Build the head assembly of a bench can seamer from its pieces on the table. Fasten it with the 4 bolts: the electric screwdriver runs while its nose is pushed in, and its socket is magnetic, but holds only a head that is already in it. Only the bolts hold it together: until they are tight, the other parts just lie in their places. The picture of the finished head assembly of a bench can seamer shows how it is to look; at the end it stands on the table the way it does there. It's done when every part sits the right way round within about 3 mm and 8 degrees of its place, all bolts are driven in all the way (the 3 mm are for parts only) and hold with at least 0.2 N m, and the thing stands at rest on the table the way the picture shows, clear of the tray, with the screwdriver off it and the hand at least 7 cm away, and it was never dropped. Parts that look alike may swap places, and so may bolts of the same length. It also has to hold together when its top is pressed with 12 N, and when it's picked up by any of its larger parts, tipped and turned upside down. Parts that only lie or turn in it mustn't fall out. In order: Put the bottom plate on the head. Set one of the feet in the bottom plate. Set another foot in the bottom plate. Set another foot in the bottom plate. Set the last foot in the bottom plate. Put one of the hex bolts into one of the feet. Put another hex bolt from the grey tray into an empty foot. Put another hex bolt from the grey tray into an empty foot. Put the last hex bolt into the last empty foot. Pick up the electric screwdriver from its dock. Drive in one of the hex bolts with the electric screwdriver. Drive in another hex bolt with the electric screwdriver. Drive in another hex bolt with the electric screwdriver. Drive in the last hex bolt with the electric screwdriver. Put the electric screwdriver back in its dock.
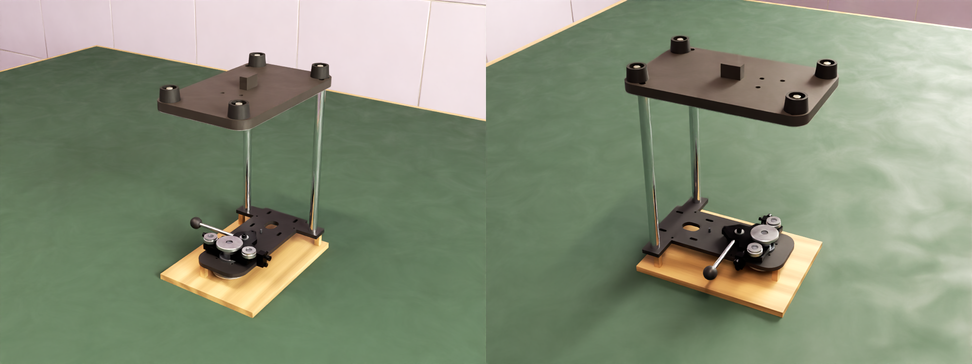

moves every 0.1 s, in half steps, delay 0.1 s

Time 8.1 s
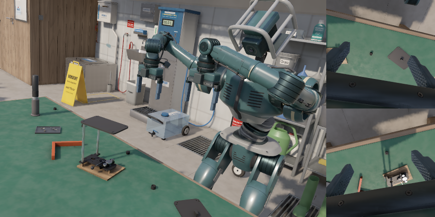C518 R495577550500600500574500433110e506519624 L546566500500600499574500433110e600530450

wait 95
R500492500 L500492500
R500476500e500476500 L500476500e500476500
R500460500e500458500 L500462500e500458500
R500454500e498450499 L500454500e501452498
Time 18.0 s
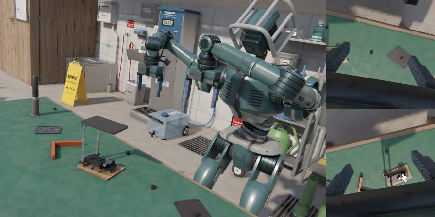C518 R495573550500600500574500433110e506517624 L546562500500600499574500433110e600528450

R500458500e497456501 L500458500e499456497
R500466500e497464501 L500466500
R500482500 L500482500
hold
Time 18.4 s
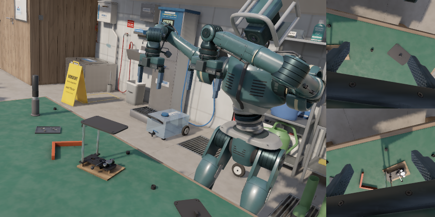C518 R495565550500600500574500433110e506508624 L546554500500600499574500432110e600518450

hold
hold
hold
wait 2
B501497500
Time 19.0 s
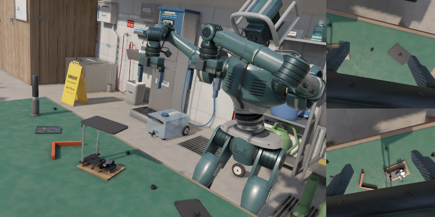C518 R495565550500600500574500433110e506507624 L546554500500600499574500433110e600517450

B503493500
B505488500
B507485500
B509482500
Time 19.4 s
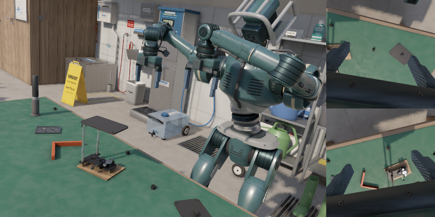C518 R492565552500600500574500433110e503507625 L543554501500600499574500432110e597517451

B510478500
B511475500
B512472500
B514470499
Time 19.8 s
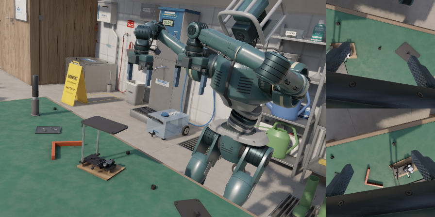C518 R481565555500600500574500433110e494507629 L532554504500600499574500433110e587517454

B515467499
B515466500
B516464500
B517463500
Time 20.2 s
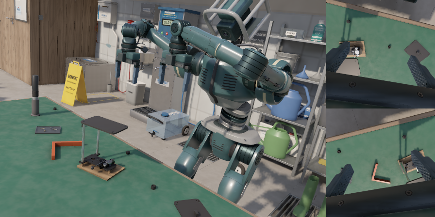C518 R466565560500600500574500433110e479507633 L517554509500600499574500432110e572517459

B517462500
B517461500
B517461500
B517462500
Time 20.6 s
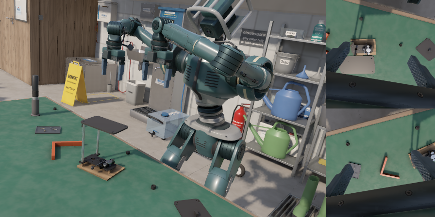C518 R449565566500600500574500433110e462507639 L500554515500600499574500432110e555517465

B517463499
B517464499
B516465500
B514467500
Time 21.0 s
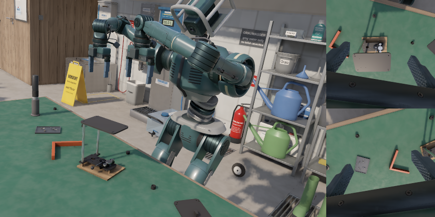C518 R432565572500600500574500433110e445507645 L483554521500600499574500432110e538517470

B513470500
B512473500
B511475500
B510478500
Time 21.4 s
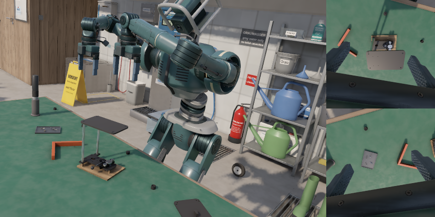C518 R419565576500600500574500433110e431507650 L470554525500600499574500432110e524517475

B509482500
B507486500
B505489500
B503493500
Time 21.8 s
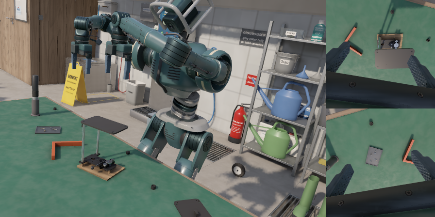C518 R411565578500600500574500433110e422507652 L462554528500600499574500432110e515517478

B501497500
hold
hold
hold
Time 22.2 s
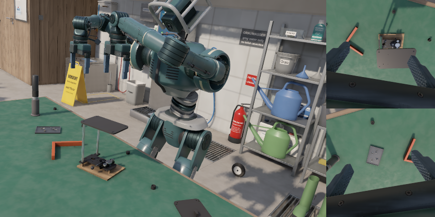C518 R410565579500600500574500433110e421507653 L461554528500600499574500432110e514517478

hold
hold
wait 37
R495500503500502500500
R485498508500510500500
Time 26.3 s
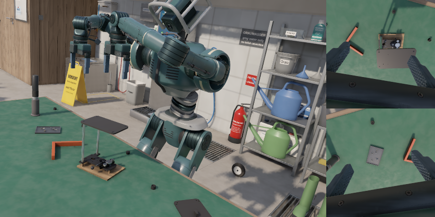C518 R410565579500600500574500433110e421507653 L461554528500600499574500432110e514517478

R470496516499518502500e508498509
R454494525499526502500e513494513
R442492536499534502500e515498518
R434494548499542502500e516502522
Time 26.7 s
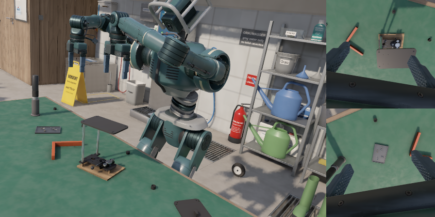C518 R404564582499600499565500424110e422507655 L461554528500600499574500432110e514517478

R429496559499548502500e519504525
R427496571499552502500e521504526
R428498582499554502500
R431502589501554503500
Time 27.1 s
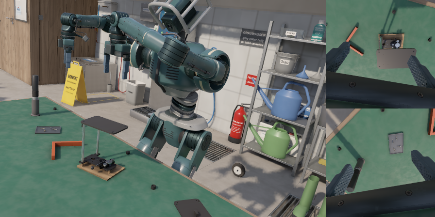C518 R388563594498600499535499406110e426508660 L461554528500600499574500432110e514518478

R440508594500554500500
R449510595501552498500e520512523
R459512590501546498500e514518521
R468516580503540499500e513516519
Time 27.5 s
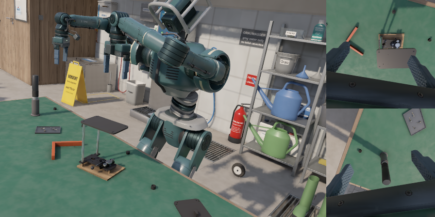C518 R375564614498600499496499400110e430511666 L461554528500600499574500432110e514518478

R478514569503534499500e512512514
R485512554501526498500
R490508537501516498500e506506508
R496504520502508501500
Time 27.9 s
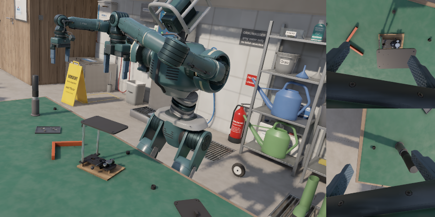C518 R369567629500600499470499405110e433514669 L461554528500600499574500432110e514518478

hold
hold
R501500498500500500500
hold
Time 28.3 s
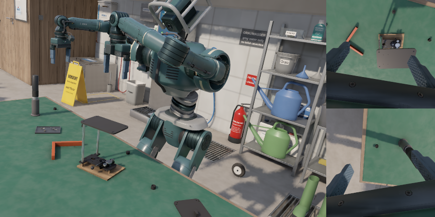C518 R369568631499600500467500406110e433514670 L461554528500600499574500432110e514517478

hold
R500500500
hold
L500500500500500500460
R498484499501502498500 L510508489500496500460e514494490
R498466499 L523518474500492500460e533488475
R494490506500508500500 L541528457500486500460
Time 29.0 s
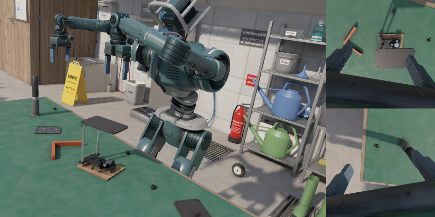C518 R369565631500600500466500406110e433514670 L462555527500600499575500434096e515517478

R488532517500514500500 L553536446500482500460
R483568522500518500500 L558542439500480500460
R483586522500518500460 L561546435500478500461e579524452
R483594520500516500460 L563548436501478498500
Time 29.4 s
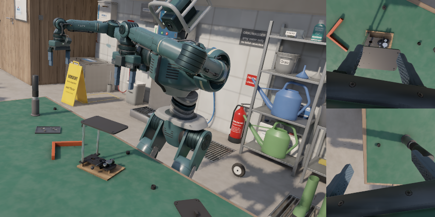C518 R366574634501600500456500410110e432515669 L474563515499600499583500444060e528520468

R483598520500514500460 L563546436501478498500
R484600522500514500460 L561546435500478500500
R488600524501514503460 L563546436500478500500
R489598522501516503460 L565546435500478500500
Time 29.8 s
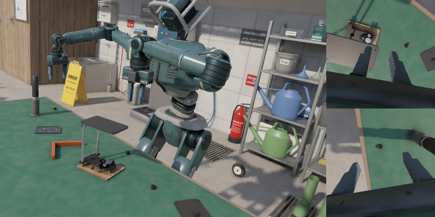C518 R362595639501600499446500416076e429520668 L487573501499600499591501459035e547526459

R486598517500516500462 L565546435499478497500
R483598513500514500500 L563548434499478497500
R485594514500512500500 L561550434500478500500
R491580514499510502500 L561550434500478500500e593518511
